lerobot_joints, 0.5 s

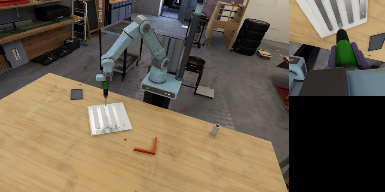R joints 25 34 -13 109 1 44 -88, 460 -272 975, 0 0 -100, 51 -86 0, 33. Torso joints 575. Base. Camera 1406 257 1691, -79 -20 -58, -33 93 12
{"j1.pos": 24.8, "j2.pos": 34.4, "j3.pos": -13.0, "j4.pos": 109.1, "j5.pos": 0.7, "j6.pos": 44.1, "j7.pos": -87.5, "grip.pos": 45, "t1.pos": 575.2, "forward.pos": 0.0, "left.pos": 0.0, "turn_left.pos": 0.0}

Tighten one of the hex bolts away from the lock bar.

{"j1.pos": 24.9, "j2.pos": 34.7, "j3.pos": -12.9, "j4.pos": 109.4, "j5.pos": 1.0, "j6.pos": 43.2, "j7.pos": -87.4, "grip.pos": 0, "t1.pos": 575.3, "forward.pos": 0.0, "left.pos": 0.0, "turn_left.pos": 0.0}
